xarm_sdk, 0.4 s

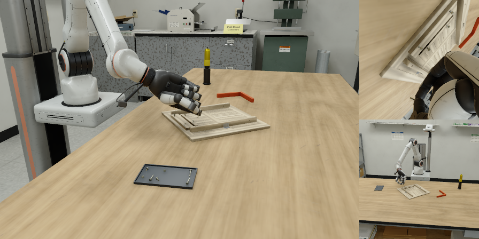R 652 -209 855, 92 -24 -30, 8 89 -46, 0, tips 24 57 154, 27 74 156, 10 62 97, -14 58 87, -30 57 79. Base. Camera 854 -1109 1167, -27 90 -34, 96 29 -1
arm.set_servo_cartesian([652.1, -208.7, 855.0, -123.1, 57.0, -133.3])
arm.set_gripper_position(0)
arm.move_thumb(24.4, 57.4, 154.3)
arm.move_index(26.6, 74.0, 156.2)
arm.move_middle(9.5, 61.9, 97.5)
arm.move_ring(-13.8, 58.4, 86.6)
arm.move_little(-30.0, 57.0, 78.8)
base.move(0.0, 0.0, 0.0)

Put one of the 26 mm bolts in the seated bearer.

arm.set_servo_cartesian([645.1, -191.5, 850.1, -149.9, 59.5, -165.1])
arm.move_thumb(24.5, 58.4, 153.9)
arm.move_index(26.7, 72.9, 155.8)
arm.move_middle(9.4, 62.0, 97.8)
arm.move_ring(-13.9, 58.7, 85.9)
arm.move_little(-30.4, 57.0, 79.1)
base.move(0.0, 0.1, 0.0)
